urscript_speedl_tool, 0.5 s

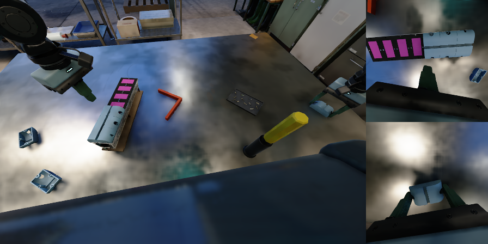R 628 436 340, 0 100 0, -55 0 84, 76. L -302 298 276, 1 100 0, -36 1 -93, 0. Base. Camera 1210, 0 85 52, 100 0 0

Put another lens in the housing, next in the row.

speedl(in_tool([0.042, 0.024, -0.088, 0.00, 0.00, 0.00]), a=5) # right
rq_move(101) # right
speedl(in_tool([0.000, 0.000, 0.000, 0.00, 0.00, 0.00]), a=5) # left
rq_move(254) # left
set_base([0.000, 0.000, 0.000])
